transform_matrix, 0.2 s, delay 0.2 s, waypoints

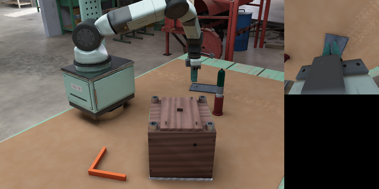R 217 459 61, 1 1 -100, -68 73 0, 11. Camera 890 -694 634, -61 66 -45, 75 66 -4
matrix: -0.732 -0.681 0.012 0.217 -0.681 0.732 0.008 0.459 -0.014 -0.002 -1.000 0.061; gripper: 0.011

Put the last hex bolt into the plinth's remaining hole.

matrix: -0.657 -0.754 -0.001 0.211 -0.754 0.657 0.005 0.475 -0.003 0.004 -1.000 0.042
